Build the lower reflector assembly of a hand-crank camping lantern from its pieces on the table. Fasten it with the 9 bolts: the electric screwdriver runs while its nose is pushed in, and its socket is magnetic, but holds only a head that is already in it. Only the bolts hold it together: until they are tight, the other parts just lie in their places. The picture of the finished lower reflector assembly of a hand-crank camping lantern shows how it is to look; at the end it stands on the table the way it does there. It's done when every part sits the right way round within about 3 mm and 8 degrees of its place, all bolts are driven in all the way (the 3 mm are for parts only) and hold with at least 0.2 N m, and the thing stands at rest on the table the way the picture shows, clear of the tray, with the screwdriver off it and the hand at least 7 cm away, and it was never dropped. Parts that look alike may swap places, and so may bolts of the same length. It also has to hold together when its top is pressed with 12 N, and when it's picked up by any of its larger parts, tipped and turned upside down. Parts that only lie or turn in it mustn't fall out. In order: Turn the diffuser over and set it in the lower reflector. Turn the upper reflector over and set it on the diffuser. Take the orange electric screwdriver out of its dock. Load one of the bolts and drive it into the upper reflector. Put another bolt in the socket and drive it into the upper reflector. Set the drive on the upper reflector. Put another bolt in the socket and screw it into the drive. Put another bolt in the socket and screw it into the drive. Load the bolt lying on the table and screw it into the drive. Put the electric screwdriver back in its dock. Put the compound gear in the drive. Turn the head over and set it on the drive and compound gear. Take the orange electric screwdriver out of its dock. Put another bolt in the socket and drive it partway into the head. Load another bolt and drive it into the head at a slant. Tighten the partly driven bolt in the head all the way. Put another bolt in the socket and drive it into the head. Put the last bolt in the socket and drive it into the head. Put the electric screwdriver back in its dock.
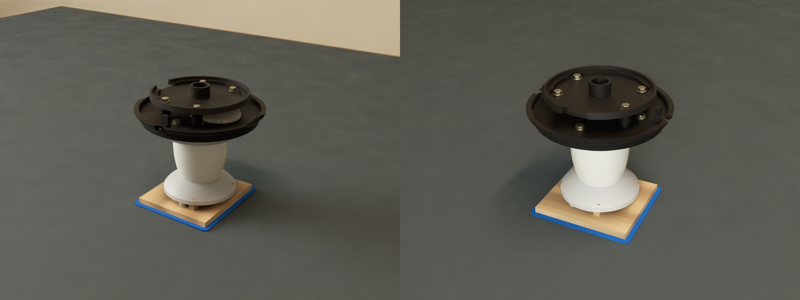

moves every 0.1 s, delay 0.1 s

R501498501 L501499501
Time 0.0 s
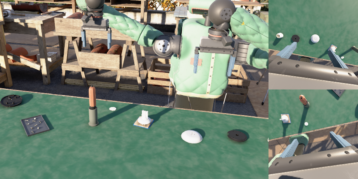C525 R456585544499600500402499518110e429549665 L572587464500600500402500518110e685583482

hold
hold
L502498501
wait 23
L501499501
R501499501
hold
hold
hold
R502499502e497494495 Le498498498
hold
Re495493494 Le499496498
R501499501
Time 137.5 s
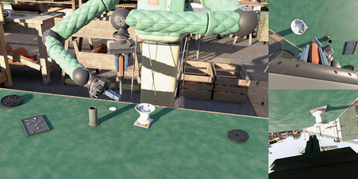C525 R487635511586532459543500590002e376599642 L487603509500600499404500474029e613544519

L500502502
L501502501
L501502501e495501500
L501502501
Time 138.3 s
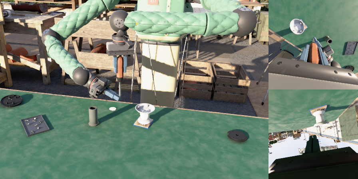C525 R487635511585532459543500590002e376598641 L486605509500600499404500474029e613544519

hold
hold
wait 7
L502498501
L503499501
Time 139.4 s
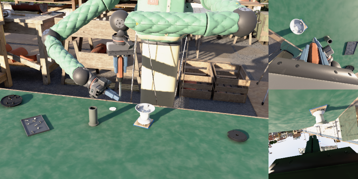C525 R487635511586532459543500590002e376598641 L487605509500600499404500474029e613544519

L502499502
L500499503500500499500
L499499502
L499499500
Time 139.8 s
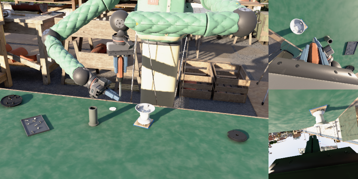C525 R487635511585532459543500590002e376598641 L486605509501600499404500474029e612544519

L501498499
hold
L503498501
L503499502
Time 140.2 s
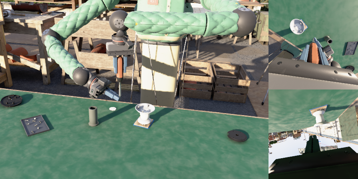C525 R487635511585532459543500590002e376598641 L487605509500600499404500474029e612544519

L501499502
L500499502500502500500
L499499501500509500500
L500499500500515500500
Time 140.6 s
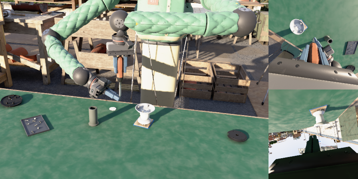C525 R486635511585532459543500590002e376598641 L486605509500600499402500480029e612544519

L501499500500518500500
L502499500500519500500
L503498501500519500500
L502498502500519500500
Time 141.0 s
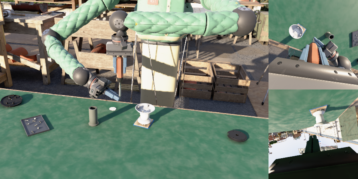C525 R487635511585532459543500590002e376598641 L486605509500600499400500508029e612544519

L501498502500519500500
L501498502500519500500
L501498501501519500500
L501497501501518499500
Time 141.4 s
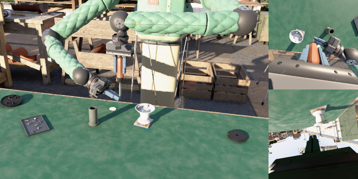C525 R487635511586532459543500590001e376598641 L486605509499600499407500536029e613544519

L501497501500519499500e494497499
L502497501500519500500
L502497501500518500500
L501498502500519499500
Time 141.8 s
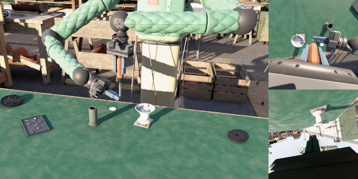C525 R487635511586532459543500590001e376598641 L485605509499600499421500561029e613542518

L501498502500519499500
L501498501500517499500
L501498501501510499500
hold
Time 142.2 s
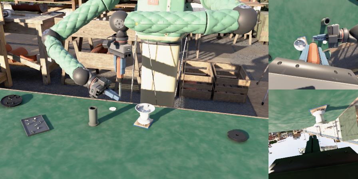C525 R487635511586532459543500590002e376598641 L485605509499600499437500578029e612542518

L502498501500500500500
hold
hold
hold
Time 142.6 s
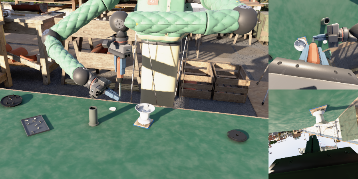C525 R487635511586532459543500590002e376598641 L485605509499600499437500578029e612542518

L501497501
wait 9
L502497501
hold
hold
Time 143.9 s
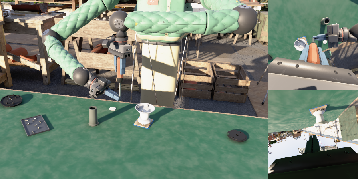C525 R487635511586532459543500590002e376598641 L485605509499600500437500578029e612542518

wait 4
R501499501500500500514
R501499501500500500510
hold
hold
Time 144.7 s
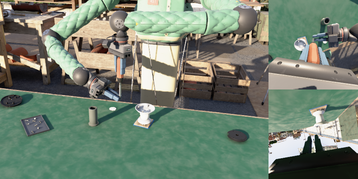C525 R487635511586532459543500590011e376598641 L485605509500600500437500578029e612542518

hold
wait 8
L501497501
Le495499499
hold
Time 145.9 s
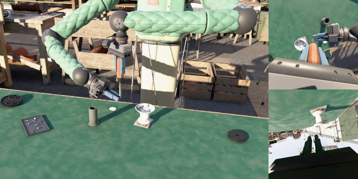C525 R487635511586532459543500590012e376599641 L485605509500600499437500578029e612541518

hold
hold
hold
hold
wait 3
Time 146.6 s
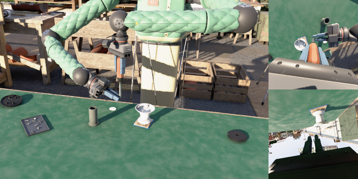C525 R487635511586532459543500590012e376599641 L485605509500600500437500578029e612541518

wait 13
R499499502 L501496501
R497499503 L501493501
R492500504499500501500 L504491501
R487500504497499503503 L510490501
R485500504495497505500 L521494501
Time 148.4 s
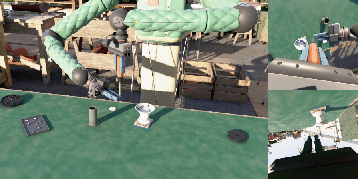C525 R484635512585532459543502590012e374598644 L486603509500600500437500578029e614540518

R484499503493496508500 L532500501
R484498500490495510496 L542508500e534505506
R484496498489494511500 L547513499
R484495498488494512500 L547516499
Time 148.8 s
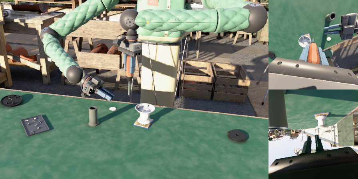C525 R476635512584538461535518592015e372594645 L501605509499600499437500578029e630541521

R484496498488494513500 L543517499
R483496498489493513500 L532515499500499500500
R482497498489492512500 L521515500e513507505
R483498498489492512500 L510512500
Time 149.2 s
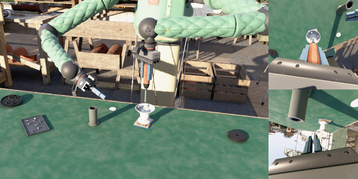C525 R468635512579547461520539590008e369590646 L517613508499600500436500577029e643545524

R484498498489492512500 L504507500
R484498498489492512500 L501503501
R483499499489491512500
R484500499490491512500 L501498501
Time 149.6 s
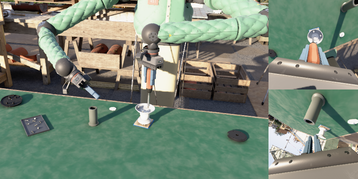C525 R461635510575555463501556583008e368587646 L518617508499600499436500577029e644546525

R483500498490491512500
R484500497490491512500e499495492
R483500497490490512500
R483501498491489512500
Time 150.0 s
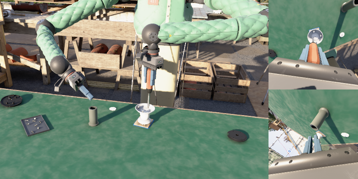C525 R453636509569562464478566572008e366583645 L518617508499600499436500577029e644546525

R484501498491489512500
R483502498491489512500
R483503499491489512500
R484502499492489511500
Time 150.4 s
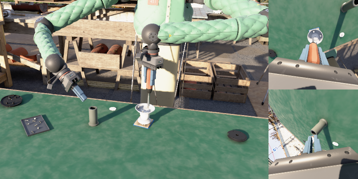C525 R444638508564569466456569557008e365581645 L518617508499600499436500577029e644546525

R484502498492488511500
R483502498492488511500
R482502499492488511500
R483502499493488511500
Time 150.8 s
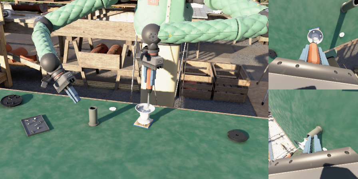C525 R436639507557575468435566539008e365579644 L518617507499600499436500577029e644546525

R484502499493488511500
R484502498493487511500
R483503498494487511500
R484503498494487511500
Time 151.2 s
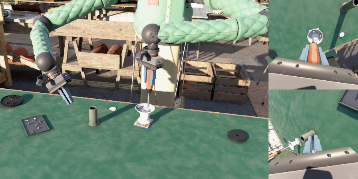C525 R428641506550581471420557518008e364578642 L518617508499600499436500577029e644546525

R483503498494486511500e503497489
R483503498494486510500
R484503498495486510500
R484505499495486510500
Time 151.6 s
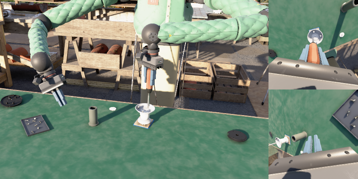C525 R420643505543586473410544496008e364576641 L518617507499600499436500577029e644545525

R483504498495486510500
R483505499496486510500
R482506498496485510500
R483507498497485510500
